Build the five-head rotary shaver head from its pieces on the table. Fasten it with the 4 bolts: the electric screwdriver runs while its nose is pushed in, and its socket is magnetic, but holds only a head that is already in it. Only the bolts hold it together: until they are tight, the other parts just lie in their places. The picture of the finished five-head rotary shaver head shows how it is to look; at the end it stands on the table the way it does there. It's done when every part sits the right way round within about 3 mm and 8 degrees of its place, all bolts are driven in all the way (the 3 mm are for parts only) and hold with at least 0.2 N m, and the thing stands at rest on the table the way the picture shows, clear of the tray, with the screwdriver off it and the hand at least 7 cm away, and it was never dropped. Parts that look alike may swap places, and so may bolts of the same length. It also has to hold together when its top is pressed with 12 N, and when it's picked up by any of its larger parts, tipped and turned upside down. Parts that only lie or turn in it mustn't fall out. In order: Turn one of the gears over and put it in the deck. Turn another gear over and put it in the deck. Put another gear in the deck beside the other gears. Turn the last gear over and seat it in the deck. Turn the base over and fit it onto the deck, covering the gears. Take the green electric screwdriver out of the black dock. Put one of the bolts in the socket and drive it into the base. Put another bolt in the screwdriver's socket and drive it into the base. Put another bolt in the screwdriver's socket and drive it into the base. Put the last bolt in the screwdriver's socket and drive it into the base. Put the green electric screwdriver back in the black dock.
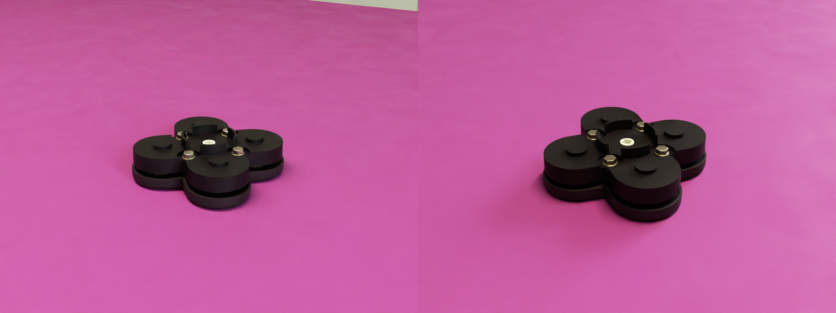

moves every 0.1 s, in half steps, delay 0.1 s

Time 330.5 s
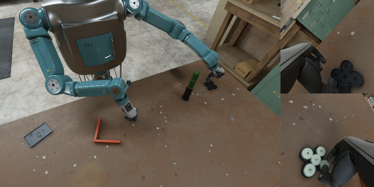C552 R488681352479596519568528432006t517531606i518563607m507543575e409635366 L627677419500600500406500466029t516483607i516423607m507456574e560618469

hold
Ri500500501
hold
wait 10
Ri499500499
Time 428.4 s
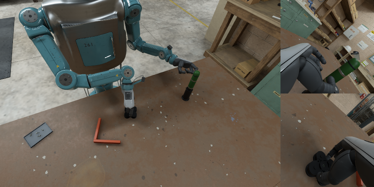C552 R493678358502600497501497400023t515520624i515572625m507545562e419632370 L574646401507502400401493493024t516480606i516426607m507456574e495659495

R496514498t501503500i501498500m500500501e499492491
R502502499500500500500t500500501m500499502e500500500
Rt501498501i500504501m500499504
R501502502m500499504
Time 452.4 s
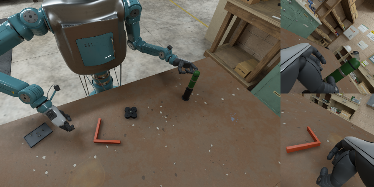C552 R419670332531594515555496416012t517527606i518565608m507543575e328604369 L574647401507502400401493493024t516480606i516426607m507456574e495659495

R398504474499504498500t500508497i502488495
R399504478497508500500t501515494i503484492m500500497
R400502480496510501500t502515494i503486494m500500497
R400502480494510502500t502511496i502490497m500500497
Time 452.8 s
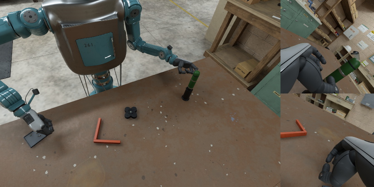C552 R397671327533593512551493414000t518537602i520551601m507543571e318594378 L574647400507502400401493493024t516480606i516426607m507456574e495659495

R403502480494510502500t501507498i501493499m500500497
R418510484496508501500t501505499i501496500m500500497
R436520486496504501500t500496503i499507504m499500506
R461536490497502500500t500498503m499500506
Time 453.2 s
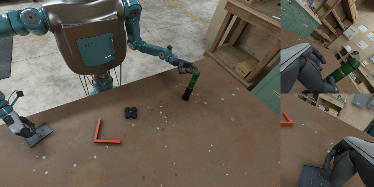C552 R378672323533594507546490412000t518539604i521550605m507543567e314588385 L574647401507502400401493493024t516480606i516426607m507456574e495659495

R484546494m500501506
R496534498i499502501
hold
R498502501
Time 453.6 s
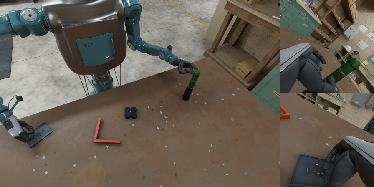C552 R374679322533594506545489411000t518537607i519557608m506544574e315591384 L574647400507502400401493493024t516480606i516426607m507456574e495659495

hold
hold
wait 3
Lt500501501i500499502m500500501
Lt501504507i500494509m499500509
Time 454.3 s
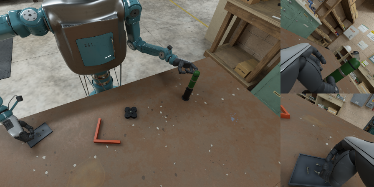C552 R374679322533594506545489411000t518537607i519557608m507544574e315591384 L574647400507502400401493493024t516480606i516426607m507456574e495659495

Lt503512515i501483516m498494527
Lt499521516i503474513m498468545
Lt497525509i504478506m498447539
Lt498518503i504491502m498451522
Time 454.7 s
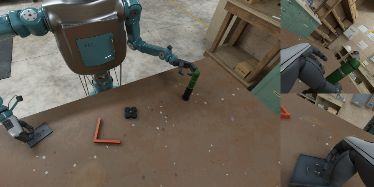C552 R374679322533594506545489411000t518537607i519557608m507544574e315591384 L574647400507502400401493493062t517497623i518401624m503439614e495659495

Lt500510499m501472505
Lt500504499i501499500m501485499
Lm501491499
hold
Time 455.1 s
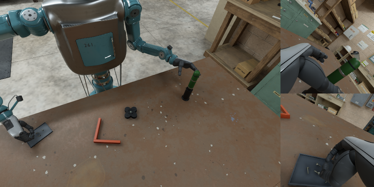C552 R374679322533594506545489411000t518537607i519557608m507544574e315591384 L574647400507502400401493493096t516511623i521396625m504397625e495659495

Lm500498500
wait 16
Lt500498501i500502501m500503500
L501500480
L503502449m500502500
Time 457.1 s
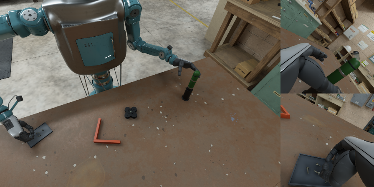C552 R374679322533594506545489411000t518537607i519557608m507544574e315591384 L574647400507502400401493493096t515511623i521396625m504395625e495659495

L504502426t500501500i500499500m500499500
L505504421t499500500i501500500m500499500
R500500500 L504502426t500502499i500498499m500498500
L506502435
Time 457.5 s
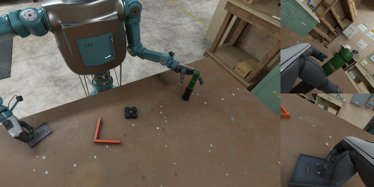C552 R374679322533594506545489411000t518537607i519557608m507544574e315591384 L575647385507502400401493493096t515511623i521397625m504395625e495663480

L503502444i500497499
L502500454t500501500
L502500472
L501500487
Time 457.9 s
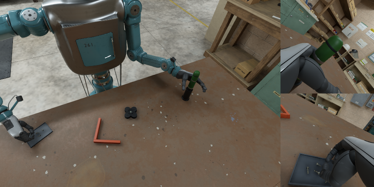C552 R374679322533594506545489411000t518537607i519557608m507544574e315591384 L576647374507502400401493493096t515513623i521396625m504394625e496663468

L500500497
hold
hold
Le491500491
hold
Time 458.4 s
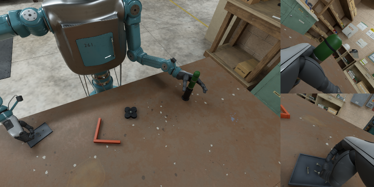C552 R374679322534594506545489411000t518537607i519557608m507544574e315591384 L576647373507502400401493493096t515512623i521395624m504394625e496663466

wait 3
L500500500
hold
Li500501500
Lt503491503i500519503m500508500
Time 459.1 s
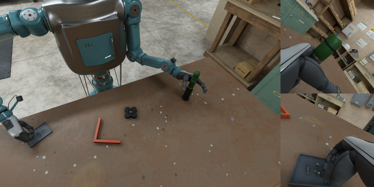C552 R374679322534594506545489411000t518537607i519557608m507544574e315591384 L576647373507502400401493493096t515512623i521395625m504394625e495663465

Lt510471503i500552490m501537494
Lt514442493i499561460m501562465
Lt513439483i500536438m501552444
Lt509456480i500507451
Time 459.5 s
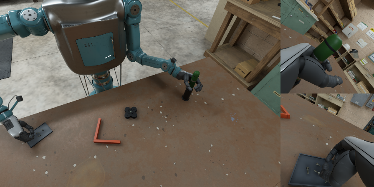C552 R374679322534594506545489411000t518537607i519557608m507544574e315591384 L576647373507502400401493493000t527470624i520460600m505448604e495663465

Lt505480486m500504474
Lt502491491m500500489
Lt501493493i500497491m500499490
Li500496491
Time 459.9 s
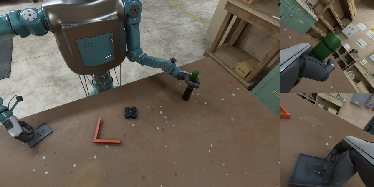C552 R374679322534594506545489411000t518537607i519557608m507544574e315591384 L576647373507502400401493493000t534440606i520462572m505462571e495663465

Lt500497498i500495490m501497491
Lt500498498i500495490m501497491
Lt500497498i500494489m501496490
Li501493489
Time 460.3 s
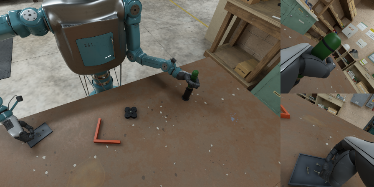C552 R374679322534594506545489411000t518537607i519557608m507544574e315591384 L576647373507502400401493493000t535438604i520462570m506462570e495663465

Li501493488m500495489
Li501492488m500495489
Lm500495488
Li501492488m500494488
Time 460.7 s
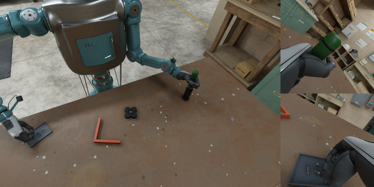C552 R374679322534594506545489411000t518537607i519557608m507544574e315591384 L576647373507502400401493493000t535437603i520463570m505462569e495663465

Lm500494487
Lm500493487
Li501492488
Lm501492487
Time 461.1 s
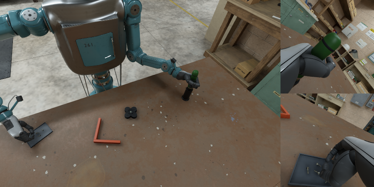C552 R374679322534594506545489411000t518537607i519557608m507544574e315591384 L576647373507502400401493493000t535437603i520463569m505463568e495663465

hold
hold
hold
hold
Li501492488
hold
hold
Lm500492487
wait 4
Lm501492486
hold
Li501492488
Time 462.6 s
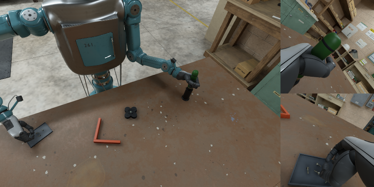C552 R374679322534594506545489411000t518537607i519557608m507544574e315591384 L576647373507501400401493493000t535437603i520463569m505463568e495663465

hold
hold
hold
hold
hold
hold
Lm501492487
hold
hold
Lm500492487
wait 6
R506508501
R513518501
R516522501498500501500
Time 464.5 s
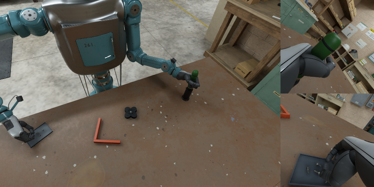C552 R374680322534594506545489411000t518537607i519557608m507544574e315591384 L576647373507501400401493493000t535437603i520463569m505463568e495663465

R513520501
R508518501
R503514500
R500512500 Lm501492488
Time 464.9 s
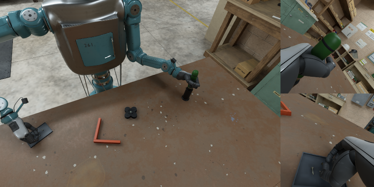C552 R377684322533594505545489411000t518537607i519557608m507544574e317594381 L576647373507501400401493493000t535437603i520463569m505463568e495663465

R498510501
R498510501t499500500
hold
hold
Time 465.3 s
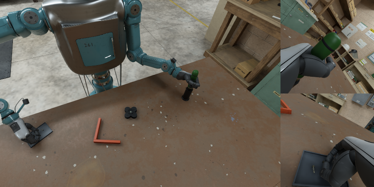C552 R377686322532594505545490411000t519539605i519557608m507544574e317595380 L576647373507501400401493493000t535437603i520463569m506463568e495663465

Rt497497503
Rt497496503
Rt496495504
hold
R502506499t495494504
hold
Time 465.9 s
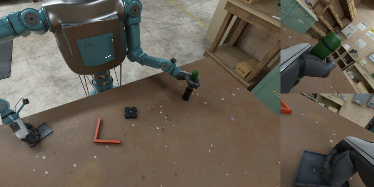C552 R377686322533594505545490411000t519540605i519557608m507544574e317595381 L576647373507501400401493493000t535437603i520463569m506463568e495663465

Rt495493504
Rt495492505
hold
Rt495491505
Rt494491505
hold
Rt497500502i500496500
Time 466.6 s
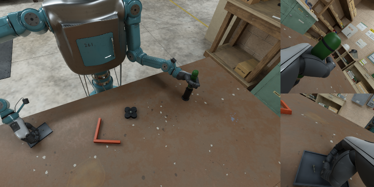C552 R377685322533594505545489411000t518539606i519557608m507544574e317595381 L576647373507501400401493493000t535437603i520463569m506463568e495663465

Rt499502501i500495500
R502508496t499503501i500495500
Rt499498501i500499499
Rt499499500i501497498m500500499
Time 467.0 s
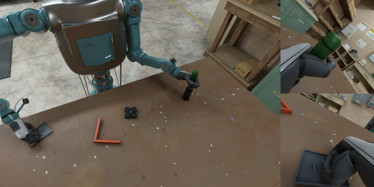C552 R377686322533594505545489411000t519541606i519555609m507544574e317595381 L576647373507501400401493493000t535437603i520463569m506463568e495663465

Rt499502498i501495496m500500497
Rt499503498i501494496
Rt499503499m500500497
R502502499m500500497
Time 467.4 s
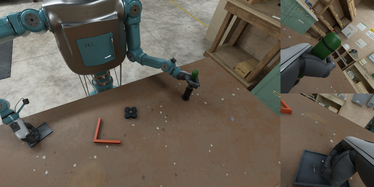C552 R377686322533594505545489411000t519542604i519553607m507544572e317595381 L576647373507501400401493493000t535437603i520463569m506463568e495663465

R502496499m500500497
R502492499m500500497 Lm500491488
R503486498m500500497
R502482499i501496498m500500497
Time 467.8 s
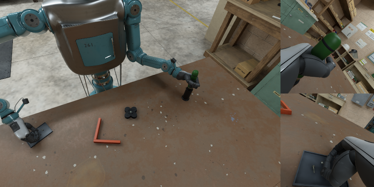C552 R377685322533594505545489411000t519541604i519552607m507544568e317595381 L576647373507501400400493493000t535437603i520463569m505463568e495663465

R500480500m500500497
R500484500m500500497
R500492500t500503499
Rm500501498
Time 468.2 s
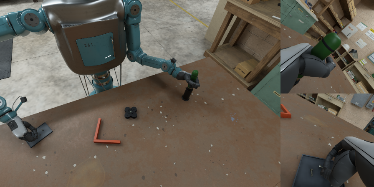C552 R377682322534594504545488412000t519541604i520552607m507544565e316592382 L576647373507501400401493493000t535437603i520463569m505463568e495663465

hold
R502498499501500502500i501496498
hold
hold
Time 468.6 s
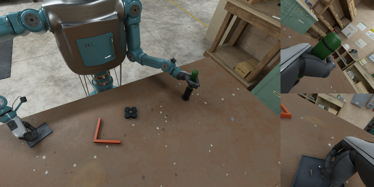C552 R377681322533594505545489412000t519541605i520552607m507545563e316592382 L576647373507501400401493493000t535437603i520463569m505463568e495663465

Rt500504499i500495498
hold
Ri500495497
Rt500505498
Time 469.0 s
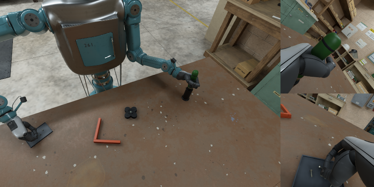C552 R377681322533594505545489412000t518541605i519552608m507545563e316592382 L576647373507501400401493493000t535437603i520463569m505463568e495663465

Ri501495497
hold
hold
Li501491489m501492488
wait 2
R494500499501500502500t500504498i501496497m500500501
R487500495t500502499i500498498m500499505
R481500491t499496501i499505500m500498508
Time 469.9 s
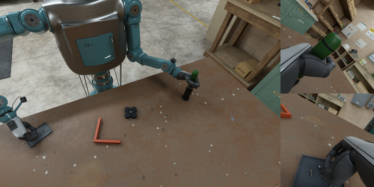C552 R377681322533594505545489412000t518542605i520552608m507545563e316592382 L576647373507501400401493493000t535437603i520463569m506463568e495663465

R482500488t500495501i499506500m499500506
R487500492t499495501m499501504
R493500497m500501503
Rt500499500m500500502
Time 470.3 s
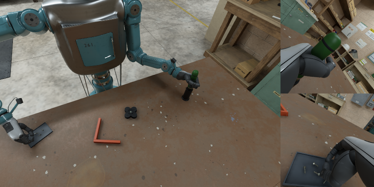C552 R374681320533594506545490412000t518537606i519557608m506544571e316592382 L576647373507501400400493493000t535437603i520463569m506463568e495663465

Rm500500502
hold
Rm500500501
Rm500499501
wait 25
Lm500492488
hold
hold
hold
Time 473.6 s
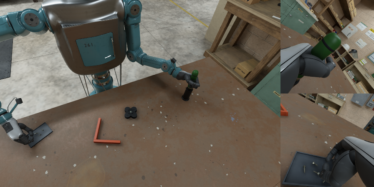C552 R373681320533594506545490412000t518536606i519558608m506543574e316592382 L576647373507501400400493493000t535437603i520463569m506463568e495663465

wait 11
Lm501492488
hold
hold
hold
hold
hold
hold
hold
hold
hold
R501498502t500501500i500498500
R504494509t500501499i500498499
R505492518t500503498i500496498m500500497
R505494514t500501500i500499500m500500501
Rt500500501i500501501m500500501
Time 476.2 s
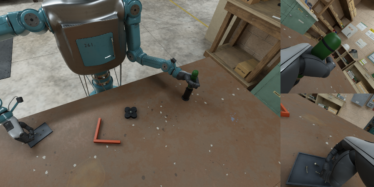C552 R374680321533594505545489412000t518538605i519556607m506543573e315591383 L576647373507501400400493493000t535437603i520463569m506463568e495663465

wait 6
Li502492488
hold
hold
hold
hold
R506506501 Li501492489
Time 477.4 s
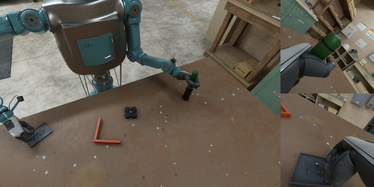C552 R374680322533594506545489412000t518538606i519557608m506543574e315591383 L576647373507501400400493493000t535437603i520463569m506463568e495663465

R512516504
R515520504
R512518504
R508516504
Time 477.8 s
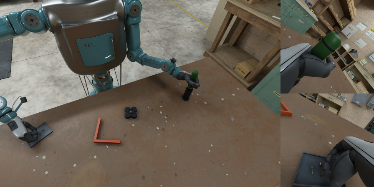C552 R377683322533594505545489412000t518538606i519557608m506543574e316593382 L576647373507501400400493493000t535437603i520463569m506463568e495663465

R504512502 Li501491489
R500510500
R500510500
R500510503
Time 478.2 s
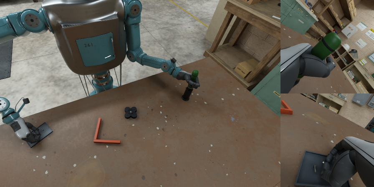C552 R378686323532594506545490412000t518538606i519557608m506543574e317595381 L576647373507501400400493493000t535437603i520463569m506463568e495663465

Rt499498501
R500506500t498497502 Li501491489
hold
Rt497496503
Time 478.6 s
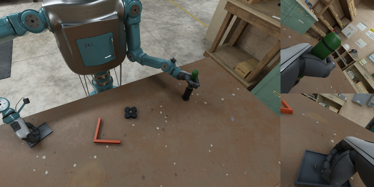C552 R377686323532594506545490411000t519540604i519557608m506543574e317595381 L576647373507501400401493493000t535437603i520463569m506463568e495663465

Rt497495504
Lm500491488
Rt496494504
hold
Rt496494504
Rt496493504
Rt495493504
hold
Rt495493504
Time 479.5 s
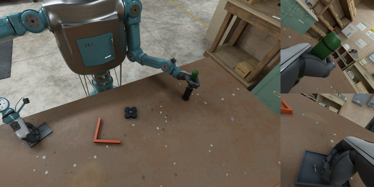C552 R377686323532594506545490411000t519539606i519557608m506543574e317595381 L576647373507501400401493493000t535437603i520463569m505463568e495663465

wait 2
Rt498502502i500495500
Rt499503501
Rt499503500i500495499
R503506498t499498500i501498499 Li501491489
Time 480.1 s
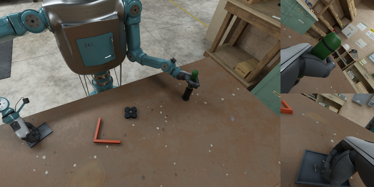C552 R377686323532594506545490411000t519541606i519555609m506543574e317595381 L576647373507501400401493493000t535437603i520463569m505463568e495663465

R503504498t499500499i501496497m500500499
R504498499t499503498i501494496m500500497
R503492500
R502486499t500504498m500500497
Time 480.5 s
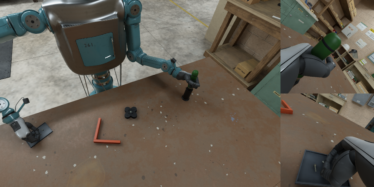C552 R377686323532594506545490412000t518540605i519553608m506543572e317595381 L576647373507501400401493493000t535437603i520463569m505463568e495663465

R502482499m500500497
R502482499m500500497
R502484499m500500497
Rm500500497
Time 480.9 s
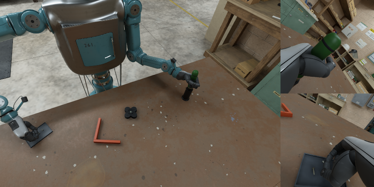C552 R377682323533594505545489412000t518540605i519553607m506543568e316593382 L576647373507501400401493493000t535437603i520463569m505463568e495663465

Rm500500497 Lm501492488
R501500502500500503500m500500497
hold
Rm500501498
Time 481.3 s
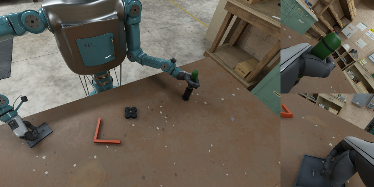C552 R378682323533594505546489412000t518540605i519553607m507544565e316592382 L576647373507501400401493493000t535437603i520463569m505463568e495663465

hold
Rm500501499
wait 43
Li502492489
hold
hold
hold
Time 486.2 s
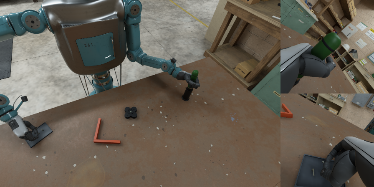C552 R378682323533594505546489412000t518540605i519553607m507545563e316592382 L576647373507501400400493493000t535437603i520463569m505463568e495663465

hold
hold
Li501491489m500491488
hold
hold
hold
hold
hold
hold
hold
hold
hold
Li501491489
hold
hold
hold
hold
hold
hold
hold
hold
hold
hold
Lm501491488
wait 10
R503496500 L501494504
R513482498503502498500 L499470506
R528472498504504492500 L497444507e505498489
R549478493508510484500 L498430504e520498493
